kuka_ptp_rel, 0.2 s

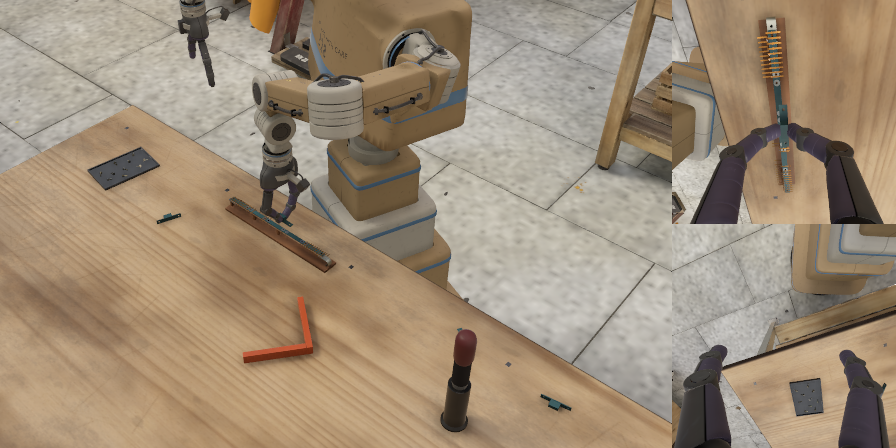R joints 136 43 -124 126 -70 23 77, 331 -299 172, 0 0 -100, 0 100 0, 126, tips 0 -74 146, 0 74 147. L joints 110 28 -112 121 -71 6 21, 334 207 81, 0 0 -100, 94 34 0, 3, tips 0 10 146, 0 -9 146. Torso joints 426. Base. Camera 763 1385 1178, -32 -67 -67, -90 44 -1

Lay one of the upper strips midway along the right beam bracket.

R: PTP_REL {A1 -0.19, A2 0.02, A3 -0.07, A4 0.02, A5 0.09, A6 -0.21, A7 0.01}
L: PTP_REL {A1 -2.27, A2 -3.98, A3 -0.25, A4 -2.67, A5 0.77, A6 -1.70, A7 2.21}
L: GRIP(0.0)
SET_torso({t1 1.1})
